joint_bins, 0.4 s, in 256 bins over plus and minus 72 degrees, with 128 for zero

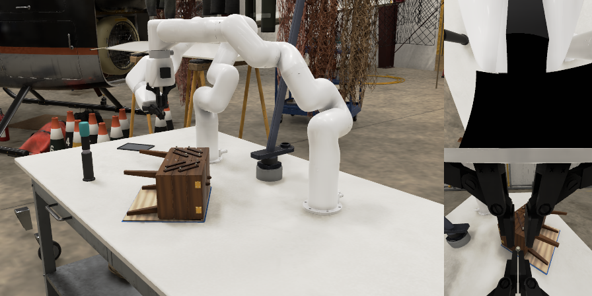R joints -7 -30 -29 157 45 87 49, 310 -270 249, 8 92 -38, 100 -9 0, 2. L joints 74 35 -13 56 8 90 148, 314 -243 308, 0 0 -100, -100 9 0, 12. Camera 1191 1366 635, -56 -78 -27, -81 58 -2

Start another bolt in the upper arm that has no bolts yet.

128 128 128 128 128 128 128 0 128 130 128 125 128 129 128 35
